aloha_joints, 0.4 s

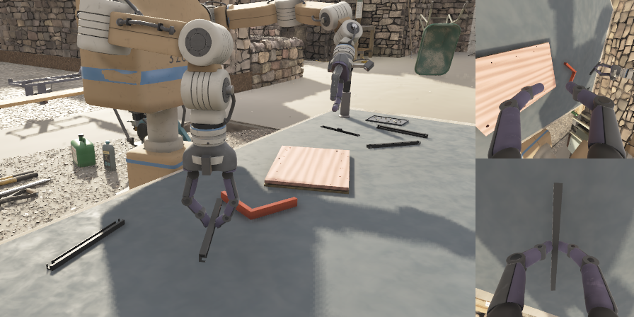R joints 97 56 -105 62 -81 9 80, 423 -520 841, 1 2 -100, 96 28 2, 3, tips 0 -10 145, 0 10 146. L joints 100 14 -105 55 -43 43 -119, 534 29 960, 1 -70 -71, 0 -71 70, 35, tips 0 27 146, 0 -26 146. Torso joints 448. Base. Camera 726 -1145 1196, -36 88 -33, 93 38 0
[1.751, 0.236, -1.840, 0.961, -0.757, 0.756, -2.069, 0.28, 0.000, 0.027, 0.146, 0.000, -0.026, 0.146, 1.700, 0.969, -1.828, 1.074, -1.422, 0.152, 1.397, 0.02, 0.000, -0.010, 0.145, 0.000, 0.010, 0.146, 0.448, 0.000, 0.000, 0.000]

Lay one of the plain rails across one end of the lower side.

[1.756, 0.241, -1.834, 0.969, -0.760, 0.752, -2.065, 0.28, 0.000, 0.027, 0.146, 0.000, -0.025, 0.146, 1.924, 0.880, -2.067, 1.246, -1.331, 0.421, 1.420, 0.00, 0.000, 0.019, 0.127, 0.000, -0.033, 0.113, 0.443, 0.000, 0.000, 0.000]
